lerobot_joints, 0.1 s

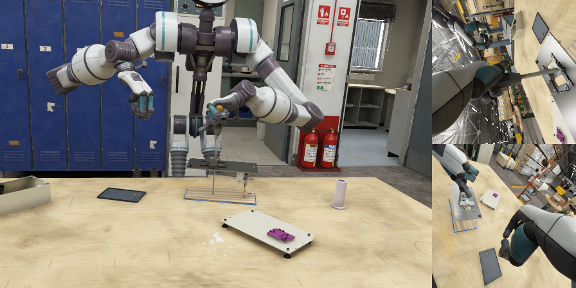R joints 41 62 -20 123 64 -73 11, 600 -301 274, 0 0 -100, 87 50 0, 0, tips 24 46 133, 27 71 136, 9 54 92. L joints 51 37 -53 125 8 -44 -28, 675 -18 273, 92 1 -40, -6 99 -12, 0, tips 85 -118 98, 31 -42 85, 7 -45 74. Torso joints 518. Base. Camera 1966 -312 532, -95 20 -24, 19 98 6
{"right_j1.pos": 41.0, "right_j2.pos": 61.5, "right_j3.pos": -19.7, "right_j4.pos": 123.4, "right_j5.pos": 63.7, "right_j6.pos": -72.7, "right_j7.pos": 10.9, "right_grip.pos": 0, "right_thumb_x.pos": 24.4, "right_thumb_y.pos": 45.8, "right_thumb_z.pos": 133.0, "right_index_x.pos": 26.9, "right_index_y.pos": 71.3, "right_index_z.pos": 135.8, "right_middle_x.pos": 8.8, "right_middle_y.pos": 54.3, "right_middle_z.pos": 92.4, "left_j1.pos": 50.7, "left_j2.pos": 36.9, "left_j3.pos": -53.1, "left_j4.pos": 125.1, "left_j5.pos": 8.4, "left_j6.pos": -44.2, "left_j7.pos": -28.0, "left_grip.pos": 0, "left_thumb_x.pos": 84.7, "left_thumb_y.pos": -117.6, "left_thumb_z.pos": 97.7, "left_index_x.pos": 31.1, "left_index_y.pos": -42.1, "left_index_z.pos": 84.6, "left_middle_x.pos": 7.1, "left_middle_y.pos": -44.7, "left_middle_z.pos": 73.7, "t1.pos": 517.5, "forward.pos": 0.0, "left.pos": 0.0, "turn_left.pos": 0.0}

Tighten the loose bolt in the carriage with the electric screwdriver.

{"right_j1.pos": 41.0, "right_j2.pos": 61.5, "right_j3.pos": -19.7, "right_j4.pos": 123.3, "right_j5.pos": 63.7, "right_j6.pos": -72.7, "right_j7.pos": 10.9, "right_grip.pos": 0, "right_thumb_x.pos": 24.4, "right_thumb_y.pos": 45.7, "right_thumb_z.pos": 133.0, "right_index_x.pos": 26.9, "right_index_y.pos": 71.3, "right_index_z.pos": 135.8, "right_middle_x.pos": 8.8, "right_middle_y.pos": 54.3, "right_middle_z.pos": 92.6, "left_j1.pos": 50.0, "left_j2.pos": 36.8, "left_j3.pos": -53.0, "left_j4.pos": 124.8, "left_j5.pos": 7.3, "left_j6.pos": -43.3, "left_j7.pos": -28.1, "left_grip.pos": 0, "left_thumb_x.pos": 83.0, "left_thumb_y.pos": -117.9, "left_thumb_z.pos": 98.6, "left_index_x.pos": 31.7, "left_index_y.pos": -43.3, "left_index_z.pos": 78.9, "left_middle_x.pos": 7.7, "left_middle_y.pos": -48.0, "left_middle_z.pos": 68.9, "t1.pos": 517.3, "forward.pos": 0.0, "left.pos": 0.0, "turn_left.pos": 0.0}
